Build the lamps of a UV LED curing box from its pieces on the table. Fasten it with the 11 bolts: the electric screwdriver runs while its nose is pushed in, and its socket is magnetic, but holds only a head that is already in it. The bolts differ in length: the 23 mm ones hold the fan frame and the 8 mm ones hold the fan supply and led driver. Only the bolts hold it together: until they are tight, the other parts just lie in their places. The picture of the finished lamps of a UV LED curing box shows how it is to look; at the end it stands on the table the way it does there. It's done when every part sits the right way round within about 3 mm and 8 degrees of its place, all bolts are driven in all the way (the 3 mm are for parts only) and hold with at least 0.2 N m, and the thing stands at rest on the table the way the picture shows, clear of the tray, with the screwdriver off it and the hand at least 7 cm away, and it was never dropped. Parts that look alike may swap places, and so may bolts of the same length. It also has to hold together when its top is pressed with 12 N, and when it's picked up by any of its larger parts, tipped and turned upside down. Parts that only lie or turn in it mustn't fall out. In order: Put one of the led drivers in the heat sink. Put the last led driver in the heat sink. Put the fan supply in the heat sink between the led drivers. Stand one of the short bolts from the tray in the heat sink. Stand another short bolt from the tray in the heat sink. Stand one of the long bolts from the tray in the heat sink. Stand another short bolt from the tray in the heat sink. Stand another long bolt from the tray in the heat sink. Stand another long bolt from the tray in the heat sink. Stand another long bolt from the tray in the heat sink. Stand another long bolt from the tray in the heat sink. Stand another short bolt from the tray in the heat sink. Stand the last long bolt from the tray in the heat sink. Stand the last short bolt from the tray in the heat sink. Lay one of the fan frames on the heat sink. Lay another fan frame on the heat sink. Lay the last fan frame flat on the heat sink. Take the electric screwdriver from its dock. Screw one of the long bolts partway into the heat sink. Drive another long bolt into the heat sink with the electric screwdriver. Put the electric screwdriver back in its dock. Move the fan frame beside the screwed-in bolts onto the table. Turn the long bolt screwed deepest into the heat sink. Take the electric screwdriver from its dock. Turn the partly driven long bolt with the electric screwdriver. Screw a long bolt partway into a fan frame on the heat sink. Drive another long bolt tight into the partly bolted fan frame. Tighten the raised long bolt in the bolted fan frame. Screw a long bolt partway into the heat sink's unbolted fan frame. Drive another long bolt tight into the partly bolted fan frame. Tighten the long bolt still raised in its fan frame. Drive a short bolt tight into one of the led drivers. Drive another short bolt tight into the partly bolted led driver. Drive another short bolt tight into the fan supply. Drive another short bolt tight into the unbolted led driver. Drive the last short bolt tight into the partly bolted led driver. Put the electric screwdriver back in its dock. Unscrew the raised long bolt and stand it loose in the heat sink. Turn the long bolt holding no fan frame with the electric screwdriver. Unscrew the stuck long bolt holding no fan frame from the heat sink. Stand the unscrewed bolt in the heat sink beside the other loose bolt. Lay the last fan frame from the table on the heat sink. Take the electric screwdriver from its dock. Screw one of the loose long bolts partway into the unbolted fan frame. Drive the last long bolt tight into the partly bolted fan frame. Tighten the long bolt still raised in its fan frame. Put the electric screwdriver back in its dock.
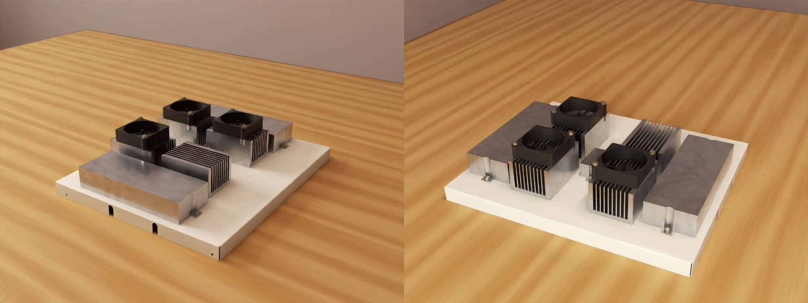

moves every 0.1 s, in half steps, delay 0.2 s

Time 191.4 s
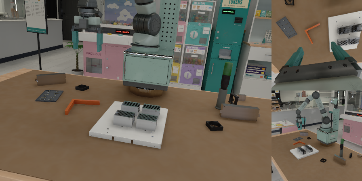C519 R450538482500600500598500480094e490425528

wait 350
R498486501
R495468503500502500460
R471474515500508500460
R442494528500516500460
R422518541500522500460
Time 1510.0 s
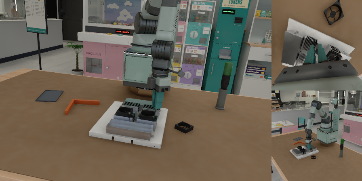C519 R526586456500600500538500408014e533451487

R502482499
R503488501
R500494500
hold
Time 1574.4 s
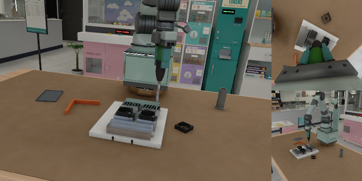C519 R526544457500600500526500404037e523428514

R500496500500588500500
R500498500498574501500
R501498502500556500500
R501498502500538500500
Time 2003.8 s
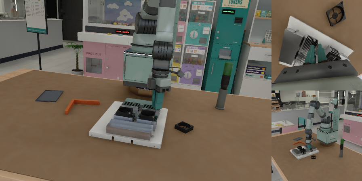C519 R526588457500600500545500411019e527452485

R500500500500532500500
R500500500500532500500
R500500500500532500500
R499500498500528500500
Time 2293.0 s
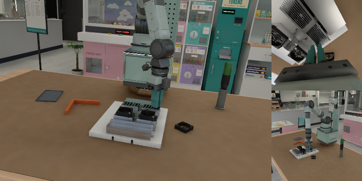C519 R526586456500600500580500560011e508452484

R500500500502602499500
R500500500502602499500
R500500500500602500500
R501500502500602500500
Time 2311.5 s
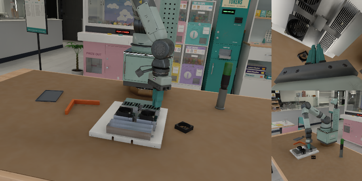C519 R526586457500600501437499578006e488460482

R497502499500396500500
R497502499500400500500
R497502499500410500500e473520499
R497502499500424500500
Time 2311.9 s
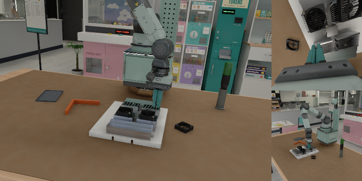C519 R526586457500600500401500515006e482463482

R497502499501432502500
R498502501501440502500
R498502501500462500500
R498502501500486500500
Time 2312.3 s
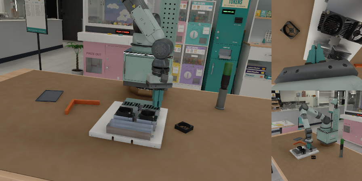C519 R526586456500600500406500465006e478466482

hold
hold
hold
hold
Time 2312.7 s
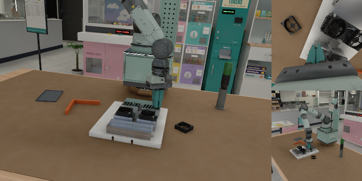C519 R526586456500600500409500458006e478466483

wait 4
R497500499
R497498499
R498496501
hold
hold
hold
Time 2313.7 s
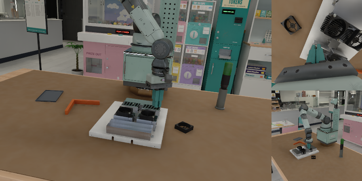C519 R526586456500600500409500458006e478466483

hold
hold
hold
hold
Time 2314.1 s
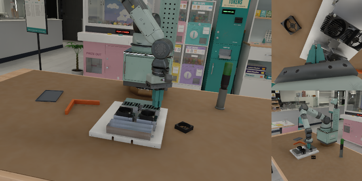C519 R526586456500600500409500458006e478466483

hold
hold
hold
hold
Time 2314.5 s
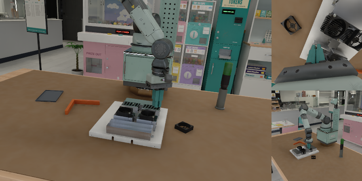C519 R526586456500600500409500458006e478466483

R498500501
R498502501501502502514
R498502501501502502505
hold
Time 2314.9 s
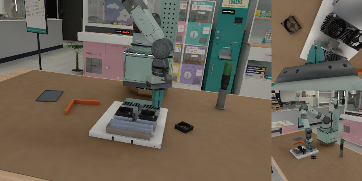C519 R526586456500600500409500458006e478466483

hold
R501500502500506500500
R500500500500518500500
R500500500500534500500e503498501
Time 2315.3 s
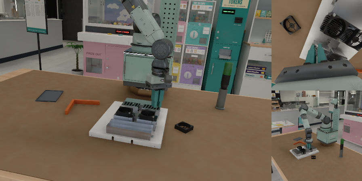C519 R526586457500600500409500459011e478466482

R500500500500552500500
R500500500500570500500
R500500500500588500500
R500500500500596500500
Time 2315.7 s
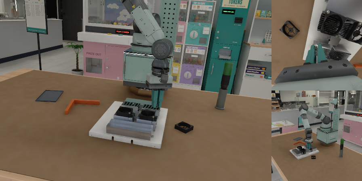C519 R526586457500600500401500487011e480465482

R500500500500600500500e524484500
R500500500500604500500
R500500500500604500500
R500498500500604500500
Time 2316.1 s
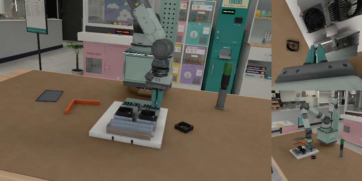C519 R526586457500600500415500553011e485461482

R500500500500604500500
R500500500500602500500
R500500500500604500500
R500498500500602500500e530486501
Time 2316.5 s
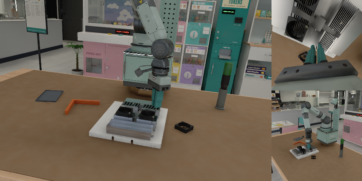C519 R526586457500600500473500596011e493457483

R500500500500604500500
R500500500502604499500
R502500499500604500500
R500500500500602500500
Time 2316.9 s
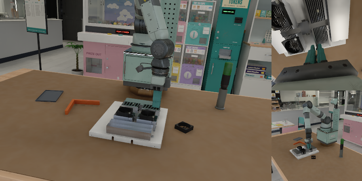C519 R526586457500600500545500589011e500454483

R500500500500604500500
R500500500500604500500
R500500500500604500500
R500498500500602500500
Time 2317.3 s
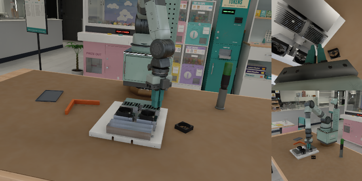C519 R526586456500600500593500536011e509452484

R500498500500600500500
R500500500500604500500
R500500500500602500500
R500500500500600500500
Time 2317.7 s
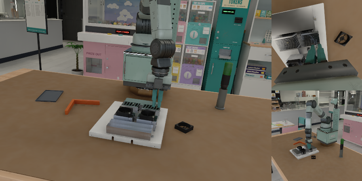C519 R526586457500600500593500463011e516451484

R500500500500602500500
R501500502500604500500
R501500502500602500500
R501500502500602500500
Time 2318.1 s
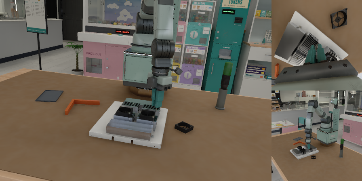C519 R526586456500600500544500410011e522451485

R500502500500602500500e520502501
R500502500500602500500
R498500501500602500500
R500500500500598500500
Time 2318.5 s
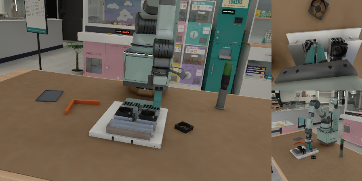C519 R526586457500600500473500404011e527451486

R500500500500586500500
R500500500500574500500
R500500500500564500500
R500500500500552500500
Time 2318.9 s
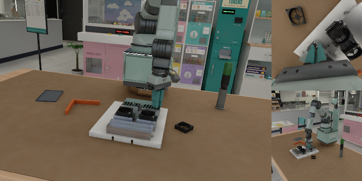C519 R526586457500600500419500441011e533451486

R500500500498528501500
hold
hold
hold
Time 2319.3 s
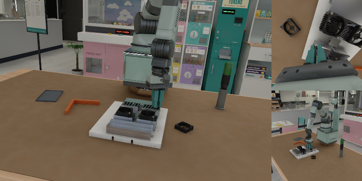C519 R526586457500600500405500468011e535452487

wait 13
R500500500500500500489
hold
hold
hold
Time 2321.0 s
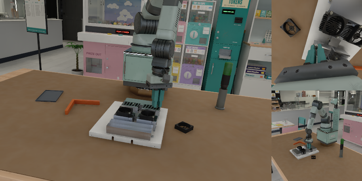C519 R526586457500600500405500468007e535452487

hold
hold
R500500500502494499500
R500500500502482499500
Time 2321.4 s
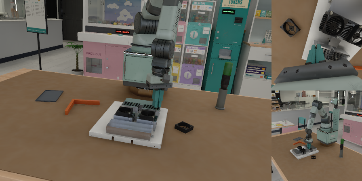C519 R526586457500600500405500468006e535452487

R500500500500466500500
R502500499500448500500
R502500499500432500500
R502500499500416500500
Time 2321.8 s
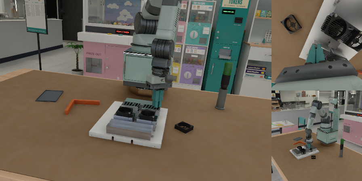C519 R526586457500600500415500447006e533452487

R500500500500404500500
R500500500502398499500
R500500500502396499500
R500500500500398500500
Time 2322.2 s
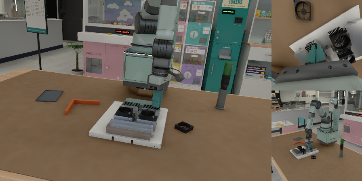C519 R526586457500600500466500406006e528451486

R500500500500398500500
R500500500500398500500e463500496
R500500500502400499500
R500498500500400500500
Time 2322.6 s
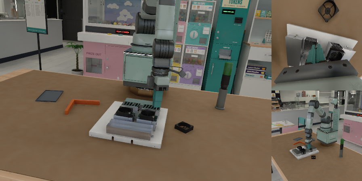C519 R526586456500600500538500408006e522451485

R500498500500396500500
R500500500500396500500
R500500500500398500500
R498500501500398500500
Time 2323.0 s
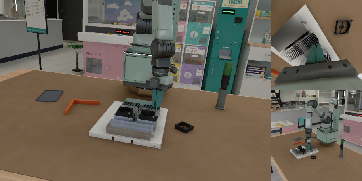C519 R526586456500600500590500457006e515451484

R498500501500398500500
R498500501501398502500
R498500501501396502500
R498500501500398500500
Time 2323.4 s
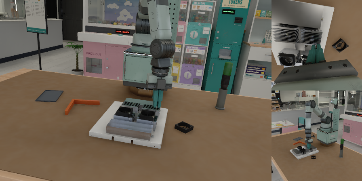C519 R526586456500600500596500529006e509452484

R498500501500396500500e453512496
R498500501501398502500
R498500501501398502500
R497500502500398500500
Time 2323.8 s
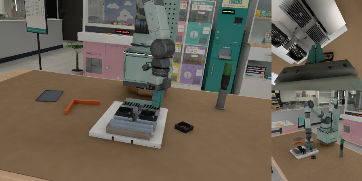C519 R526586456500600500551500586006e500454483

R497500502500396500500
R497500502501396502500
R496500501501396502500
R496500501500398500500
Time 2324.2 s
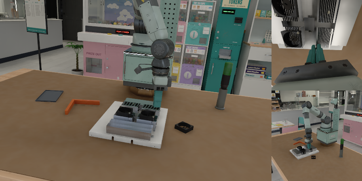C519 R526586457500600500479500598006e492457483

R497500499500396500500
R497500499499398503500e466522499
R497500499498396501500
R497500499500396500500
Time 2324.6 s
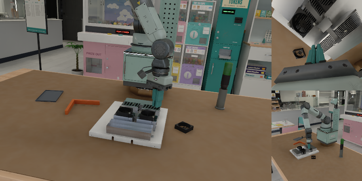C519 R526586457499600500419499559006e485461482

R497500499500402500500
R497500499500416500500
R497500499500428500500
R497500499501436502500
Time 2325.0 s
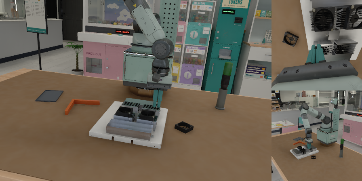C519 R526586457500600500400500494006e480465483

R498500501501448502500
R498500501500472500500
R498500501500490500500
hold
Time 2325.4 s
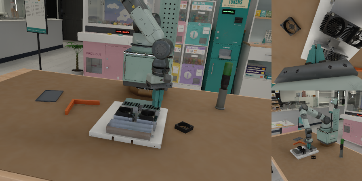C519 R526586457500600500409500459006e478466483

hold
hold
hold
hold
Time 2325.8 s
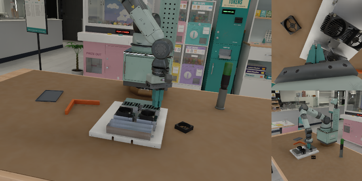C519 R526586457500600500409500458006e478466483

hold
hold
hold
R498498501
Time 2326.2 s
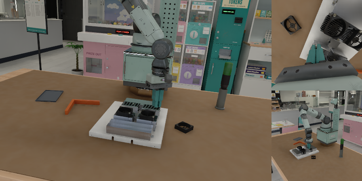C519 R526586457500600500409500458006e477466483

hold
R500496500
hold
hold
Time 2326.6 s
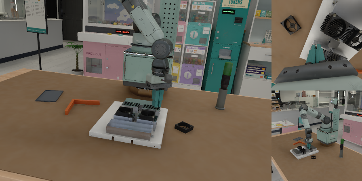C519 R526586457500600500409500458006e478466483

hold
hold
hold
hold
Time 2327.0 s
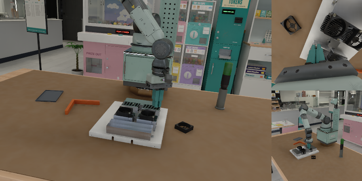C519 R526586457500600500409500459006e478466483

hold
hold
hold
hold
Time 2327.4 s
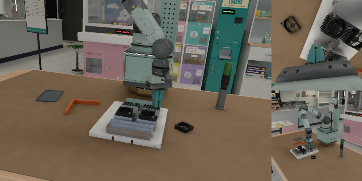C519 R526586457500600500409500459006e478466483

R500498500
R499500498500500500514
R499500498500500500505
hold
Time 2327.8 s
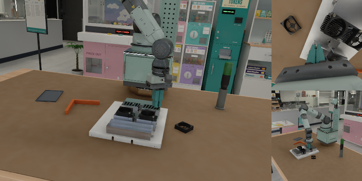C519 R526586457500600500409500459006e478466483

hold
hold
R501502502500510500500
R501502502500524500500e502502499
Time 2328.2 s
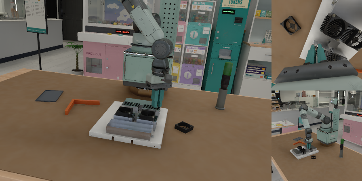C519 R526586456500600500409500459011e478466483

R500500500500542500500
R500498500500558500500
R500498500500576500500
R498500501500592500500
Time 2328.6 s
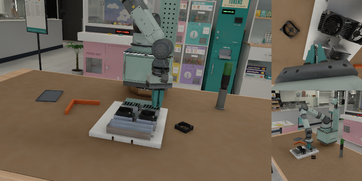C519 R526586456500600500401500485011e479465482

R498502501500602500500e522486500
R500500500500604500500
R501500502502602499500
R500500500500602500500
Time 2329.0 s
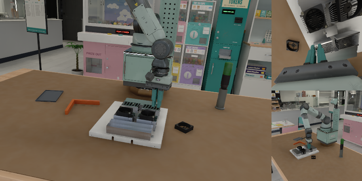C519 R526586457499600500414500552011e484462482

R500500500501602502500
R500500500500604500500
R500500500500604500500
R500500500500602500500
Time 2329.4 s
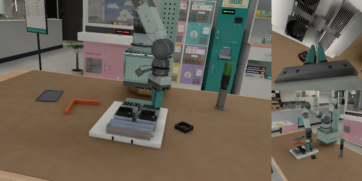C519 R526586457500600500471500596011e491458483

R500498500500604500500
R500500500500602500500e531488503
R500500500500602500500
R500500500500604500500
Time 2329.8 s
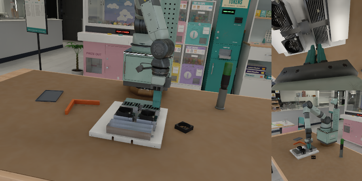C519 R526586457500600500543500590011e499455483

R500500500500604500500
R498500501500602500500
R500500500500604500500
R500500500500604500500
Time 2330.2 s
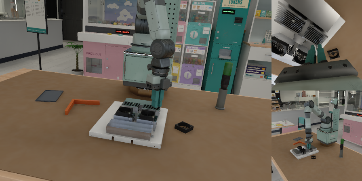C519 R526586457500600500593500538011e507452484

R499500498500602500500
R499500498500600500500
R500500500500602500500
R500500500500604500500
